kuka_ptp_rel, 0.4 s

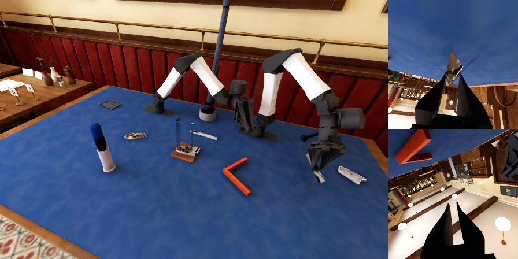R joints 84 36 98 -43 147 9, 254 247 147, 89 45 -1, -45 88 14, 15. L joints -57 -8 130 27 59 -39, 280 527 65, 66 9 -74, -17 99 -3, 29. Camera 900 226 560, -77 -26 -58, -35 94 4

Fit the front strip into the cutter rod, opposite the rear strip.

R: PTP_REL {A1 -0.28, A2 0.77, A3 -1.23, A4 0.01, A5 0.26, A6 0.59}
L: PTP_REL {A1 10.05, A2 2.99, A3 -6.61, A4 8.02, A5 1.54, A6 12.97}
L: GRIP(26.1)
